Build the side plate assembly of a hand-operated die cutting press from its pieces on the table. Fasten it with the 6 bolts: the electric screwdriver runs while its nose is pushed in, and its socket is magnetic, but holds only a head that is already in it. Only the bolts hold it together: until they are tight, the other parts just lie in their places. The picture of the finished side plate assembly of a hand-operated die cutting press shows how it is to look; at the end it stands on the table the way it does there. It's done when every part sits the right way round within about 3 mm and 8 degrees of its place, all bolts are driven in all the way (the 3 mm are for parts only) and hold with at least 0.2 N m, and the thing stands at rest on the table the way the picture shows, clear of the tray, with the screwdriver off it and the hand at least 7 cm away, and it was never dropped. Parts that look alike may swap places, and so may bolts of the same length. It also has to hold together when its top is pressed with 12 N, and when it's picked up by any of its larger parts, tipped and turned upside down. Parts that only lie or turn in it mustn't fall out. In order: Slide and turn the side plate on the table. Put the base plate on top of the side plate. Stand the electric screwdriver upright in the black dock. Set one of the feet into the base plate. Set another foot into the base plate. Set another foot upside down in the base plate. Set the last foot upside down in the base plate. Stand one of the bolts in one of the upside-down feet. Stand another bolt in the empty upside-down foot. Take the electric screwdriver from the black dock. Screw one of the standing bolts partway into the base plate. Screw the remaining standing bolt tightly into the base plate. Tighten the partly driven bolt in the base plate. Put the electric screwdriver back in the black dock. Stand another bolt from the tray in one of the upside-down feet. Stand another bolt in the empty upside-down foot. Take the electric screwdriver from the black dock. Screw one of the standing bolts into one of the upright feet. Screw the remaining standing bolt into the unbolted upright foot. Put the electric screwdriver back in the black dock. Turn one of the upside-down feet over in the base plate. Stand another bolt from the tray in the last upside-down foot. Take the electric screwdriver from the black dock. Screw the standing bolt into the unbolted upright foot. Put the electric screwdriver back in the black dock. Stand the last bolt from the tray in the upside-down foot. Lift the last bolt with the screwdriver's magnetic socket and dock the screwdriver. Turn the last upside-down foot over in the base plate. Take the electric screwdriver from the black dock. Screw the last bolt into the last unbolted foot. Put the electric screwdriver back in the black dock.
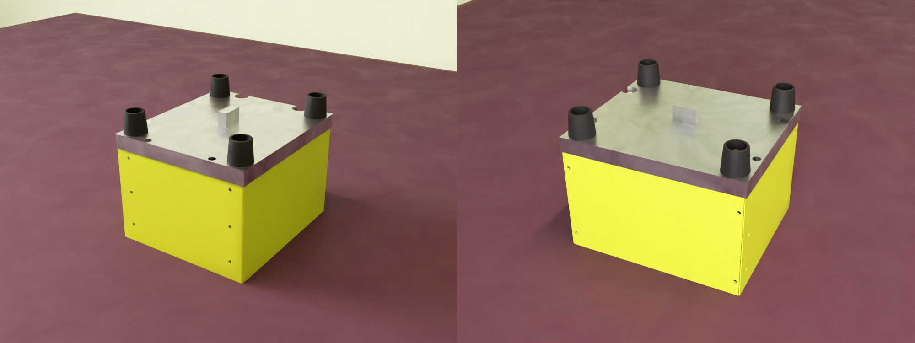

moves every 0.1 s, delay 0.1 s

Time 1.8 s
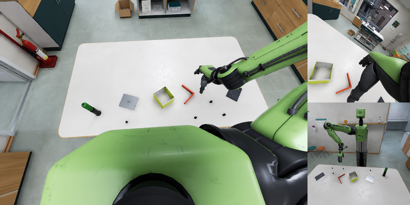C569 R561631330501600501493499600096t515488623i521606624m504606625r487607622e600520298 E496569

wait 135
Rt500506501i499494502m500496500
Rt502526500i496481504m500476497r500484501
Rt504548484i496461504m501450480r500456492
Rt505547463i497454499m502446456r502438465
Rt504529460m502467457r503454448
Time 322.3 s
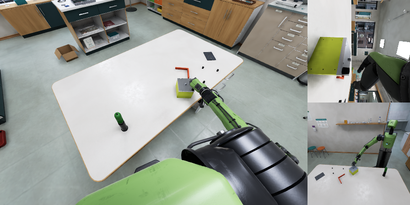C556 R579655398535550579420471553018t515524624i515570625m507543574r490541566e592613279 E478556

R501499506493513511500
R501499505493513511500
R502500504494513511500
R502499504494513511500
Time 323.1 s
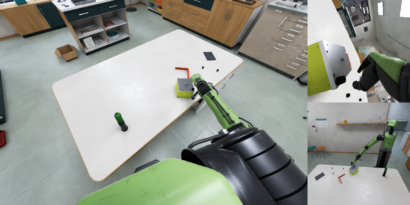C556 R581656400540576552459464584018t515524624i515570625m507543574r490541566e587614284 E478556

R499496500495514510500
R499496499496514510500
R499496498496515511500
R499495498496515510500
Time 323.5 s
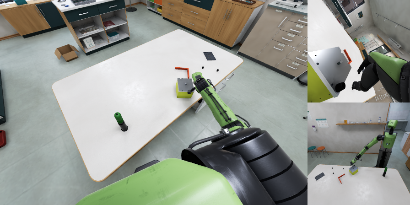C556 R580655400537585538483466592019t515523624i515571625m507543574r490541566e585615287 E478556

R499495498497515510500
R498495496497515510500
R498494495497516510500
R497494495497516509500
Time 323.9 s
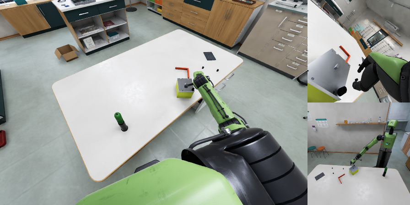C556 R580653398530592526510470595019t515523624i515571625m507543574r490541566e582615290 E478556

R496493495497515509500
R496494494497515509500
R497493493498516509500
R497493493498516509500
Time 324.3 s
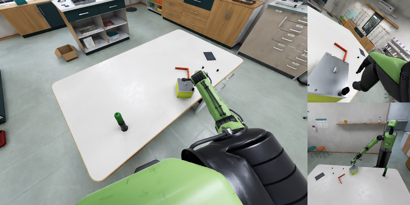C556 R578651395522596516535477591019t515523624i515571625m507543574r490541566e580615294 E478556

R497492493498516508500
R496492492498517508500
R496492492498517508500
R495491491498517507500
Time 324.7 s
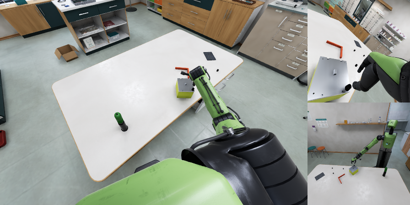C556 R576648392512599509559485579019t515523624i515571625m507543574r490541566e577614296 E478556

R496491491498516507500t500499500i500501500
R497493491498516506500
R501499493497514505500
R506508496497511503500
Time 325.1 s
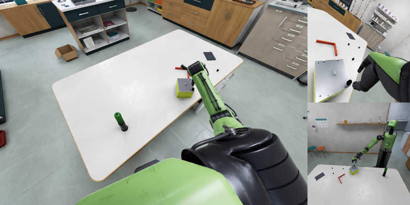C556 R574645388504600505578494563020t515523624i515571625m507543574r490541566e575614300 E478556

R510514499497507502500
R511515500498504500500
R508510500499502500500
R504505500
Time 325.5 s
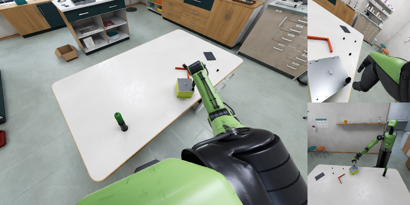C556 R577650387501600501585499553020t515522624i515572625m507543574r490541566e573613301 E478556

hold
hold
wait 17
R500500500500499500500
R499503502499497500500
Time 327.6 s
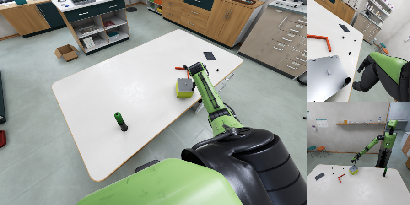C556 R578651387501600501585499553020t515522624i515572625m507543574r490541566e574613301 E478556

R497507504499495500500
R495513506500493500500
R495517505500492500500
R496516503500492500500
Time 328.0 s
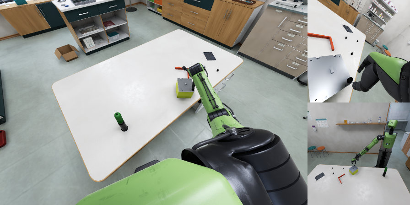C556 R577654389501600500581499558020t515522624i515572625m507543574r490541566e572614301 E478556

R497513502500494500500
R498510501
R499507500500498500500
R500505500
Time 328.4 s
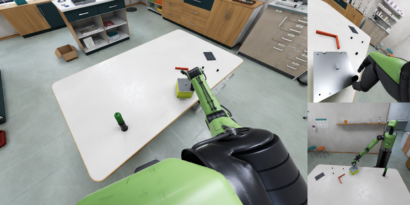C556 R576660390501600500576499565020t515522624i515572625m507543574r490541566e571615300 E478556

R500504500500499500500
R500503500
hold
hold
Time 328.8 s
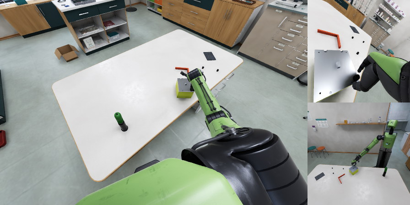C556 R576662390501600499575499566020t515522624i515572625m507543574r490541566e571616300 E478556

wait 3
Rt500503500i500498500
Rt500505500i500496500
hold
Rt500504500i500496500
Rt500504500i500496500
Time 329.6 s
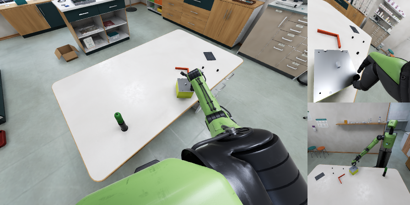C556 R576662390501600499575499566015t515526624i515568625m507543574r490541566e571616300 E478556

Ri500496500
Rt500504500i500496500
Rt500503500i500496500
Rt500504500i500496500
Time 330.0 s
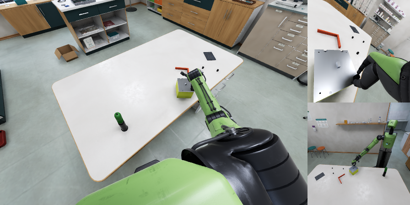C556 R576662390501600499575499566008t515531624i516564625m507543574r490541566e571616300 E478556

Rt500504500i500495500
Rt500501499i500498499
Rt500505498i501494498m500500498r500500498
Rt500508497i501492497m500500497r500500497
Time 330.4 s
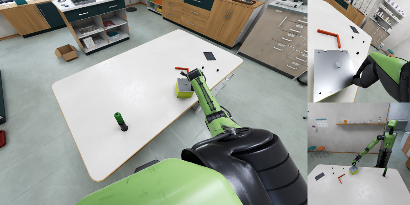C556 R576662390501600500575499566005t515532625i515561626m507543574r490541566e571616300 E478556

Rt501508498i501493498m500500497
Rm500500497r500500497
Rm500500497r500500497
Ri501493498m500500497
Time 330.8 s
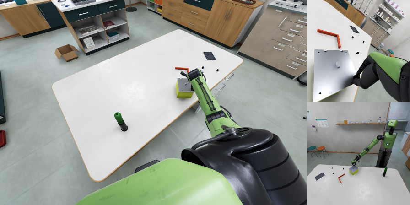C556 R576662390501600499575499566004t515533624i516560625m507544571r490541563e571616300 E478556

Rm500500497r500500497
Rm500500497
Rm500500497r500501497
Rm500500497
